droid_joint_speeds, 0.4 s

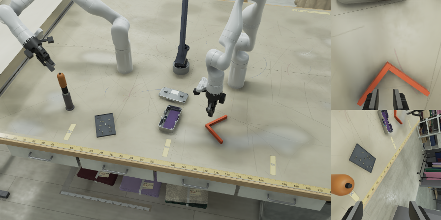R joints -85 48 -56 78 -15 83 4, 459 -545 309, 34 74 -58, 41 44 80, 62. L joints 1 26 -20 112 12 44 74, 432 225 131, 0 0 -100, -98 20 0, 20. Camera 1592 259 1328, -68 -15 -72, -21 98 -1

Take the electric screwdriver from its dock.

[0.04, 0.28, 0.44, -0.45, -0.14, 0.60, -0.98, 0.28, 0.00, 0.00, 0.00, 0.00, 0.00, 0.00, 0.00, 0.77]
